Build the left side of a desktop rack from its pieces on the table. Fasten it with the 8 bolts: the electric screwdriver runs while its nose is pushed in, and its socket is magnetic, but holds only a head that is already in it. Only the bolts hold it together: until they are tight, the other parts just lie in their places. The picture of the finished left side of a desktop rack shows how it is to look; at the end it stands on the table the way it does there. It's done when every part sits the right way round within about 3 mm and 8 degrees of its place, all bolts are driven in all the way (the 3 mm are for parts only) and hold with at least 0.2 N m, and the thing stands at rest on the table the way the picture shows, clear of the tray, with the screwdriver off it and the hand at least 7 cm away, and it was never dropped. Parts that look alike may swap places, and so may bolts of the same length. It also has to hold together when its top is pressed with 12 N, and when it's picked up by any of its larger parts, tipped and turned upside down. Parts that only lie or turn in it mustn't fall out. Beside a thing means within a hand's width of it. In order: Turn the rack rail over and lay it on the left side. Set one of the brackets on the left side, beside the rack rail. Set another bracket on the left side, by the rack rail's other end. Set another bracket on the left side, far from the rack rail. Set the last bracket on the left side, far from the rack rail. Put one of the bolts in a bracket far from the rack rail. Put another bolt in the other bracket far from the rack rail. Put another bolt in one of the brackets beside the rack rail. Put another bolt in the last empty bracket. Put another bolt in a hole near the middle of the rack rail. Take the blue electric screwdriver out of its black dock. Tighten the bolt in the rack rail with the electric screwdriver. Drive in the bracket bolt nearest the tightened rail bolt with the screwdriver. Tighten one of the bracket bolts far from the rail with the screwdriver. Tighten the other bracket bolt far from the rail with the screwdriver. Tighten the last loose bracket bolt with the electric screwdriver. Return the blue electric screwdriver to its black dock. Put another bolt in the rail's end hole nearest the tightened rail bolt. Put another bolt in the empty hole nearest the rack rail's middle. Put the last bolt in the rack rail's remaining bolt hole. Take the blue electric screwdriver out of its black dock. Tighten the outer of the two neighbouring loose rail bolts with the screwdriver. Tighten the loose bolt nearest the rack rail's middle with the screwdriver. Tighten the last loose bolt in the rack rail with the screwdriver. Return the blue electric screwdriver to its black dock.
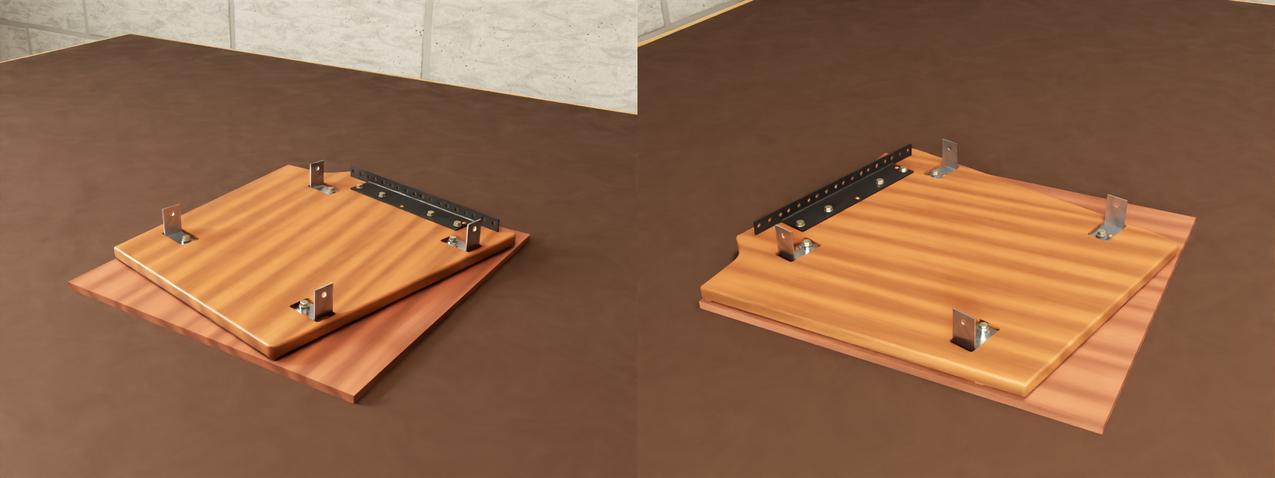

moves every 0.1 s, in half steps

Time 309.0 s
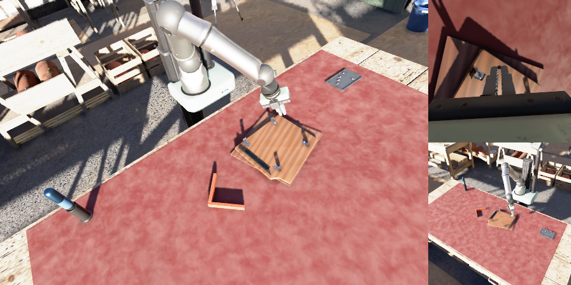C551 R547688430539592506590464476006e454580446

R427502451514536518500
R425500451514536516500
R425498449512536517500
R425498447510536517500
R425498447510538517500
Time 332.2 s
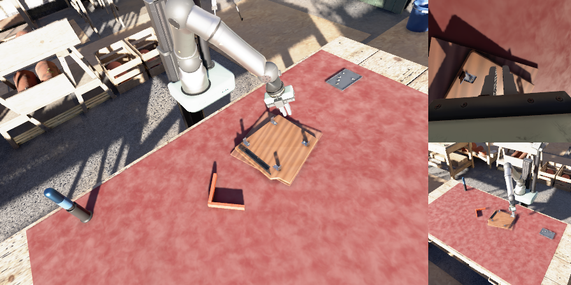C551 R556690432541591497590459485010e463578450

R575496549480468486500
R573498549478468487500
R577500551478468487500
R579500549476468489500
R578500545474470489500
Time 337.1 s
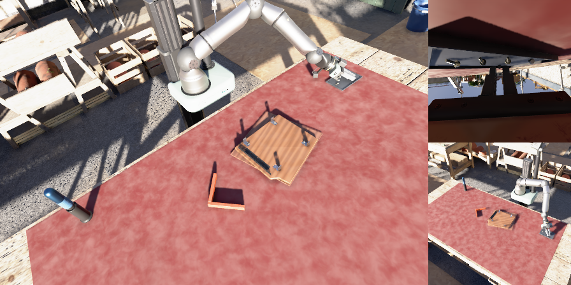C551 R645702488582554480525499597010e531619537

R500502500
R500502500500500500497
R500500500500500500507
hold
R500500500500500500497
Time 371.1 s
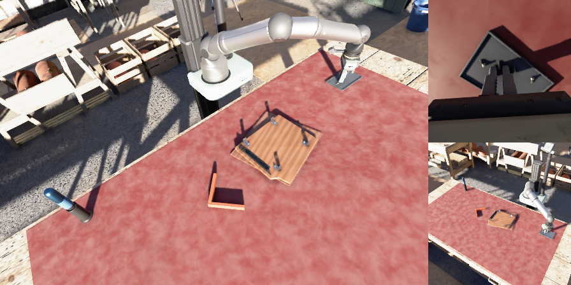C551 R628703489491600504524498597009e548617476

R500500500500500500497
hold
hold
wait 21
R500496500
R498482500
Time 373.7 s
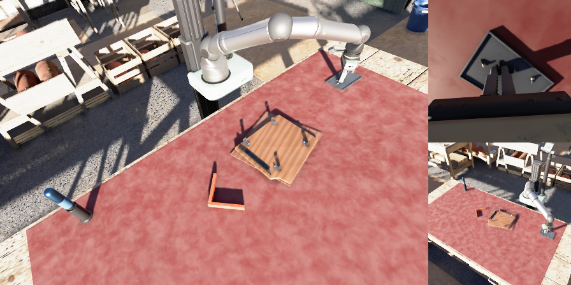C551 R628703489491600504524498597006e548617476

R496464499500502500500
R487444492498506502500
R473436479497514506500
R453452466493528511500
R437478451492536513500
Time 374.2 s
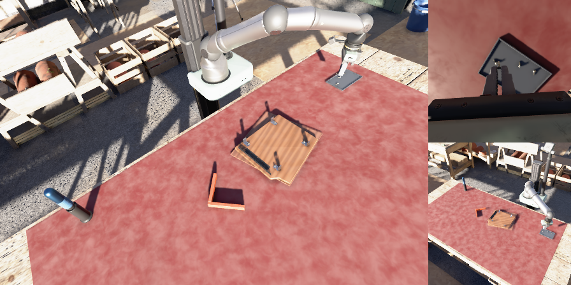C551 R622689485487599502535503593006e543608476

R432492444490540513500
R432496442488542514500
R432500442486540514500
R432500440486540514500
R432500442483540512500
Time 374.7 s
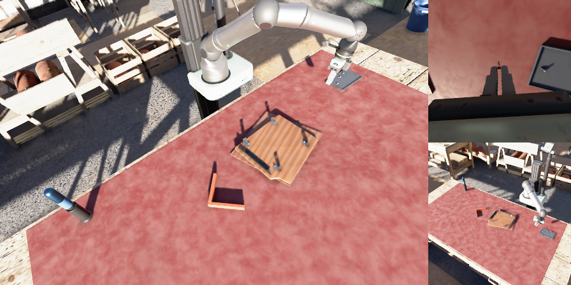C551 R604688469475597498567519572006e534600472

R432502444483538512500e472482489
R430502442481538512500
R428504441481538512500
R430502442479538511500
R432502442477538511500
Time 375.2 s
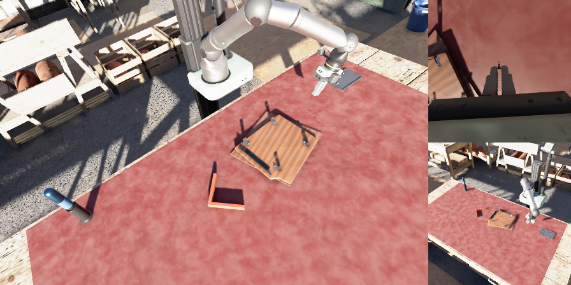C551 R585689453463593492585537538006e527595471

R432500444477538511500
R432498442477536509500
R432498438475536509500
R432496438475536509500
R434496442473534507500
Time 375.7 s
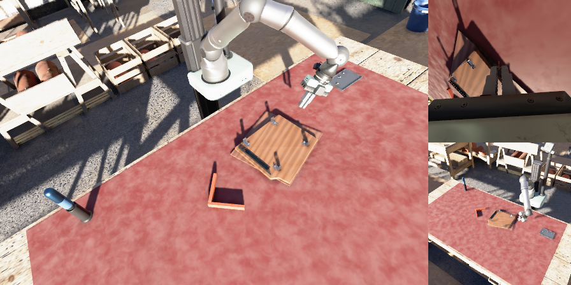C551 R566689437452586487587548496006e523592470

R432496442473534507500
R432498442471532508500
R430500442471532508500
R430502444470532506500
R430502440468530506500e488504487
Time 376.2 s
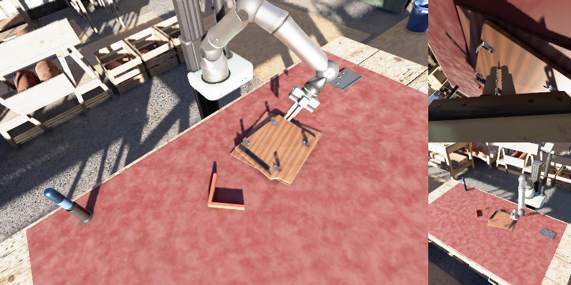C551 R547689421441579481577547456006e520591469

R432500442467530506500
R432498444467530506500
R432498444466528504500
R432498444466526504500
R433500446464526504500
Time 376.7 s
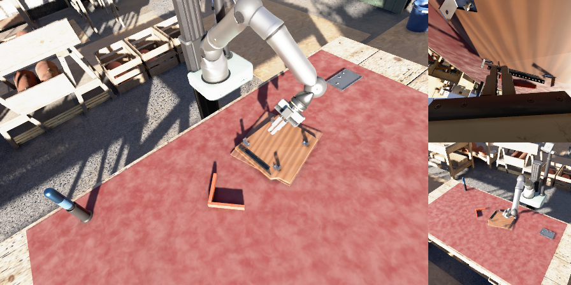C551 R529689404432569476558531424006e518592466

R433500448462526505500
R431500448464526504500
R433500450464522503500
R444508457470518502500
R460516471478512503500
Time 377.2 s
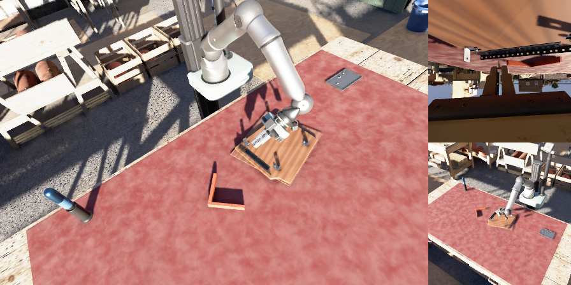C551 R511690390424558471538504407006e518596462

R478520483488506501500
R491520495496502500500
R496516499
R498510498
hold
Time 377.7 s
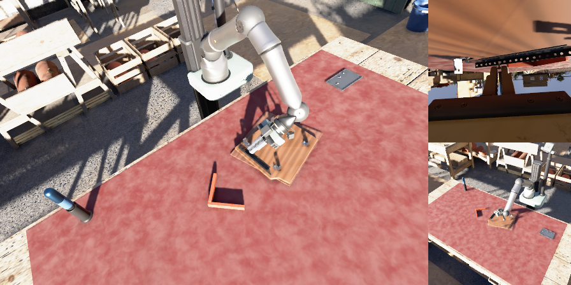C551 R508695387422555470535499406006e519600459

hold
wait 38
R502504500
R502506500502498502500
R502506500
R500504500
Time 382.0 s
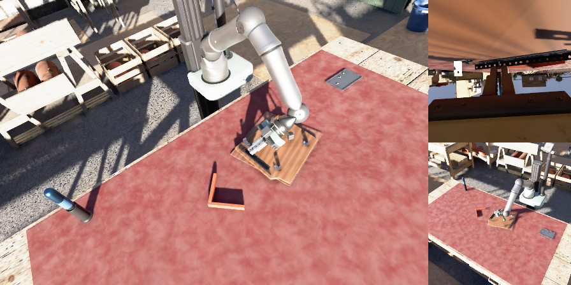C551 R508696387422555470536500407006e519601459

R500504498
R498504498
hold
R498502500
hold
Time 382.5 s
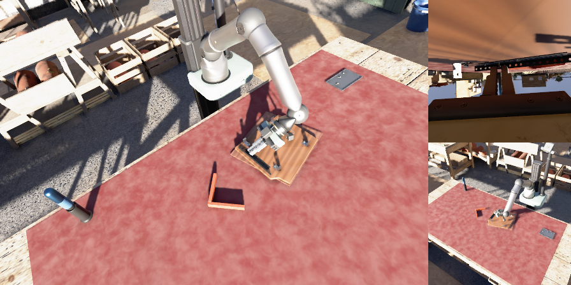C551 R507697387422555470536500407006e519601459

R500502500
R500504500
R500504500
R500502500
R500502500
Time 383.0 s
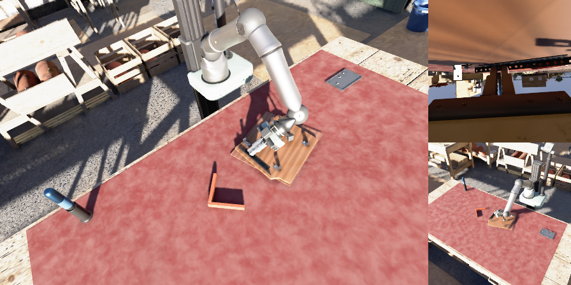C551 R507697387422555470536500407006e519601458

hold
hold
hold
hold
hold
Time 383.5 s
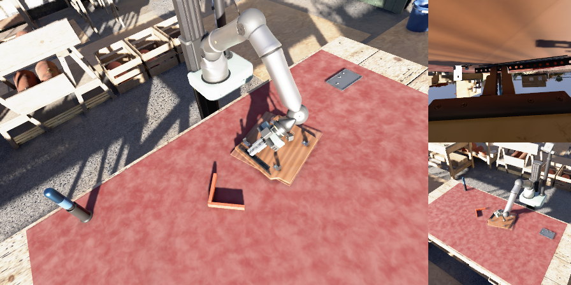C551 R508698387422555470536500407006e519602458

hold
hold
hold
hold
hold
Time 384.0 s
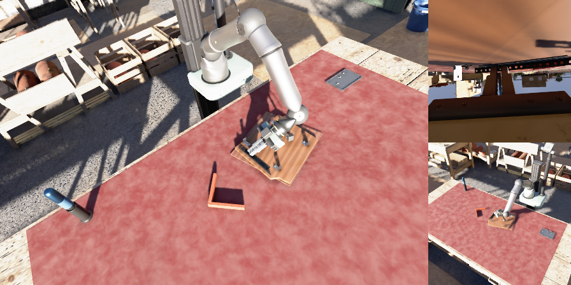C551 R508698387422555470536500407006e519602458

hold
hold
hold
hold
hold
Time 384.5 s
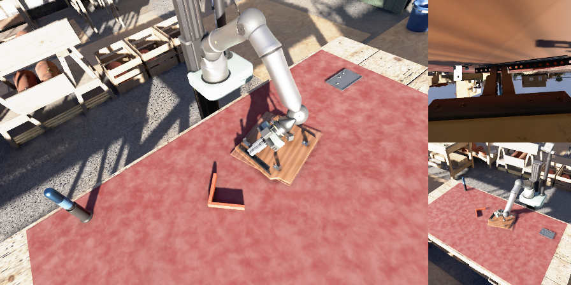C551 R508698387422555470536500407006e519602458

hold
hold
hold
hold
hold
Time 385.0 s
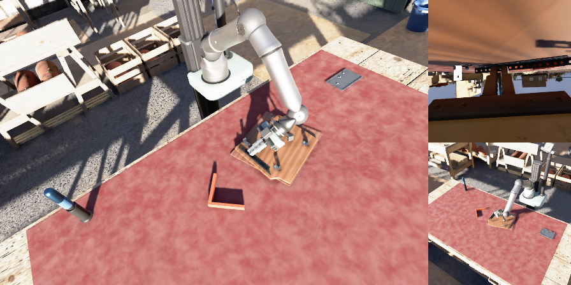C551 R508698387422555470536500407006e519602458

R500500500500500500504
hold
hold
hold
hold
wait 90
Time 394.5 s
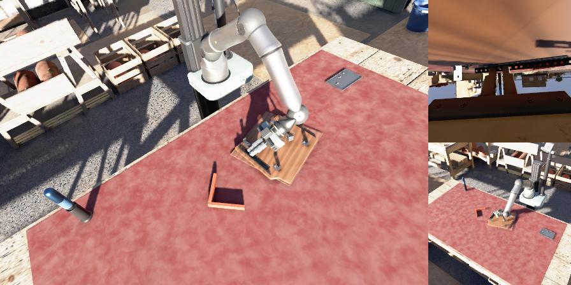C551 R508698387422555470536500407010e519602458

R500494500
R498476500
R498454500e483474510
R498432500
R498418500
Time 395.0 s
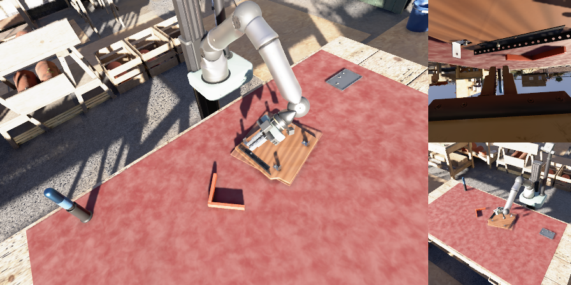C551 R507686387422555470536500407010e516596461

R499410506
R501408506
R500408502
R500410498
R500410498
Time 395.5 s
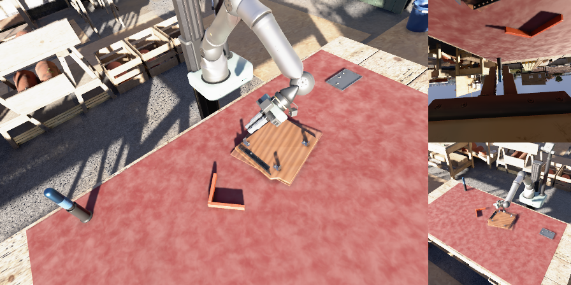C551 R507660388422556470536500407010e511585470

R500414500
R500424500
R500442498
R500462498
R500480498
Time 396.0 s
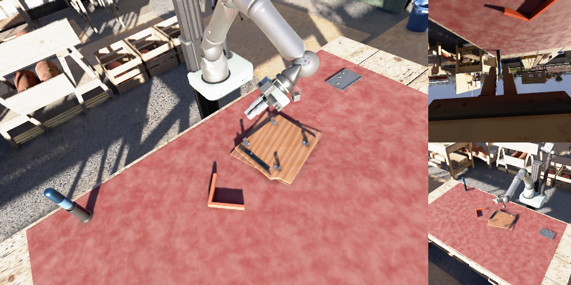C551 R507644388422555470536500407010e507579475

R500490498
R502494500
hold
hold
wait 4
B500497500
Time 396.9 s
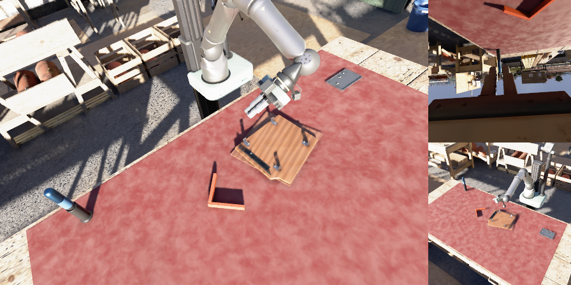C551 R507643388422555470536500407010e507579475

B500489500
B499478500
B499467500
B500457500
B500448500
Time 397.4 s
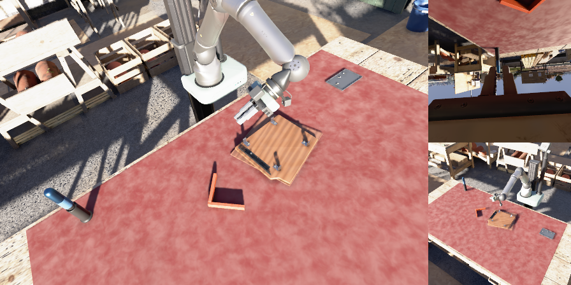C551 R496643380422555470536500407010e496579467

B500442500
B500438500
B500436500
B500436500
B499437500
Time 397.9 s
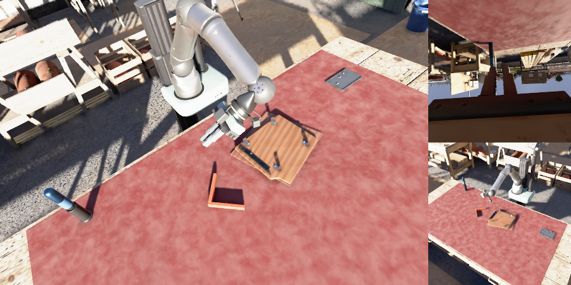C551 R468643360422555470536500407010e468579448

R500500500 B499441500
B500447500
B500455500
B500464501
B500474500
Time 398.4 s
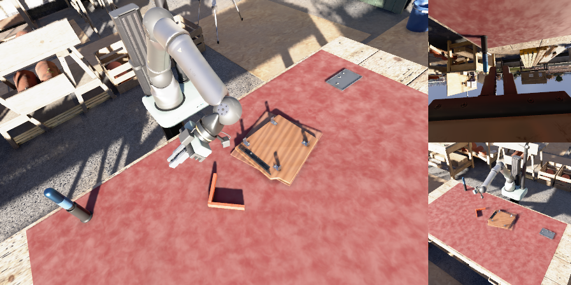C551 R445643344422555470536500407010e445579432

B500485500
hold
hold
hold
hold
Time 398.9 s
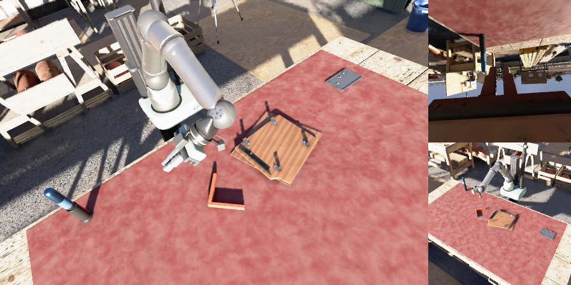C551 R442643343422555470536500407010e442579430

hold
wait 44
R500500500500500500504
R490500499498504496500
R474500499493508489500
R452502500485514480500
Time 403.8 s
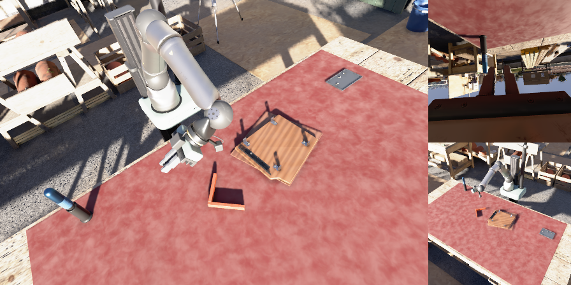C551 R439643342424558471533496406014e440578431

R433502498478520472504
R423502496478524469500
R420502492478528467504
R420502492478530467500
R419500494480530468503
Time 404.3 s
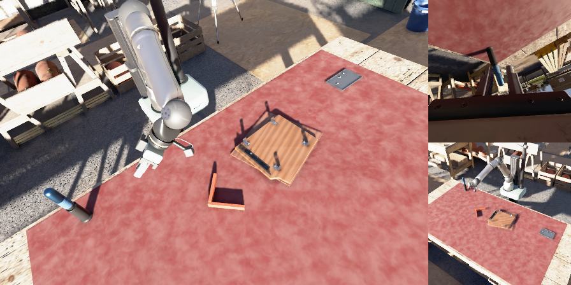C551 R420644340436572474505470405022e428572435

R421498496482532468500
R427498493482534468504
R425498493484534470500
R423498496486534469504
R421498496486536469500
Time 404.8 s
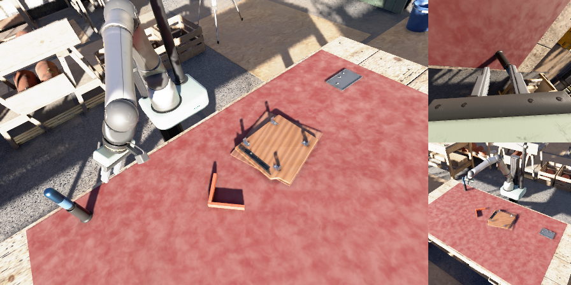C551 R398643338452586480465460415033e418570436

R421496496488538471503
R423498496490538471500
R423500494491540473504
R423502496493540473500
R427502499497540472503
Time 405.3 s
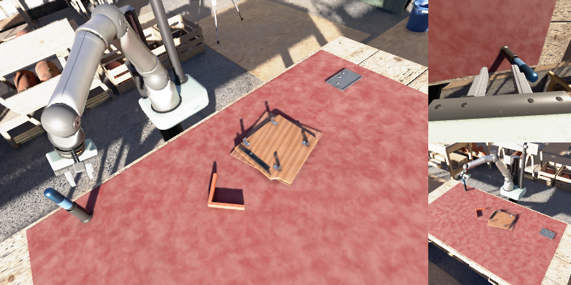C551 R377642336471594486427468440040e408572432

R423498500497542474500
R421498494499542476504
R418498492501542476500
R421500494503542475500
R431502497503536479500
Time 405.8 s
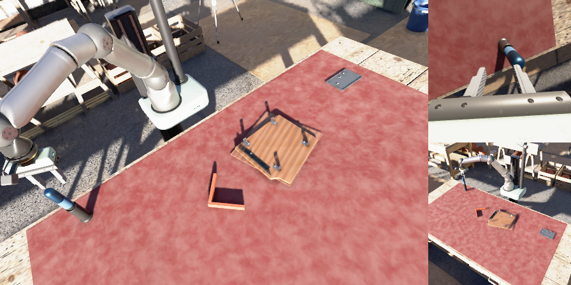C551 R355641334490599494404489475047e394580421

R441506497504530483500
R461508497503522490500
R478514499501512494505
R494512499
R498508498500500500497
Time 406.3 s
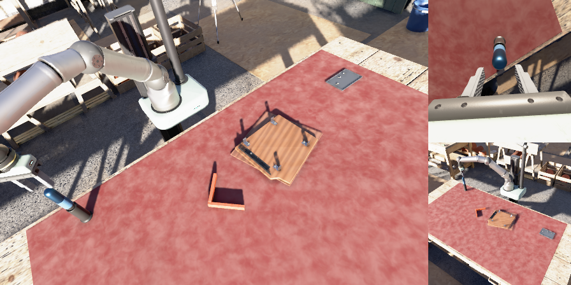C551 R345644334499600497400499492052e386587416

hold
R500502500
hold
hold
hold
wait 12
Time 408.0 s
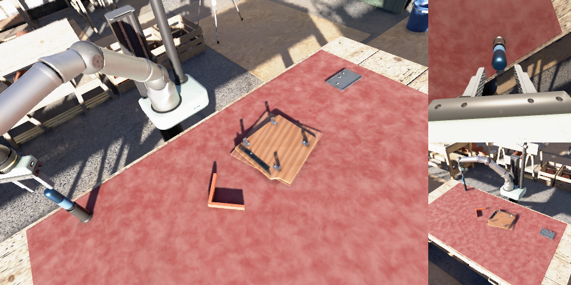C551 R345645334499600497400498492049e386587416

R502510500
R502524500
R502542498500500500497
R502560498500500500507
R502564498
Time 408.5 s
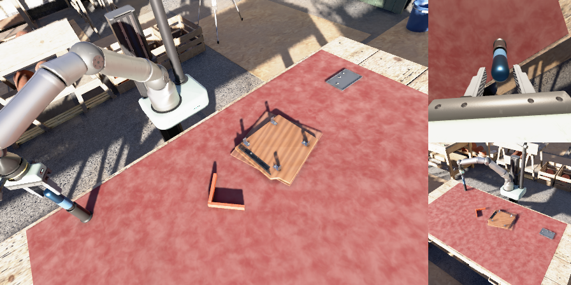C551 R345655333499600497400498492046e387588415

R500552500
R498542500
R498536500
R498528498
R500518500
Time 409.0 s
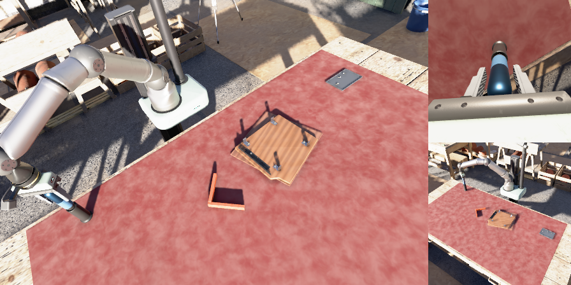C551 R345666333499600497400498492046e386589413

R500512500
R500508500
hold
R500502500
R500502500500500500460
